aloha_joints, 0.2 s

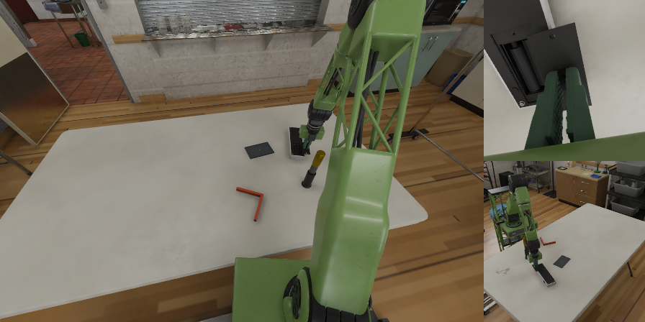R joints 10 41 117 0 22 -5, 754 -127 50, 1 1 -100, -10 -99 -1, 7. Torso joints 587. Base. Head 2 48. Camera 19 197 747, 67 2 -74, 3 -100 0
[0.181, 0.710, 2.041, 0.007, 0.389, -0.094, 0.06, 0.587, 0.000, 0.000, 0.000, 0.034, 0.836]

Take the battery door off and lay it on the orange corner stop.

[0.196, 0.709, 2.047, 0.002, 0.384, -0.104, 0.00, 0.587, 0.000, 0.000, 0.000, 0.034, 0.836]
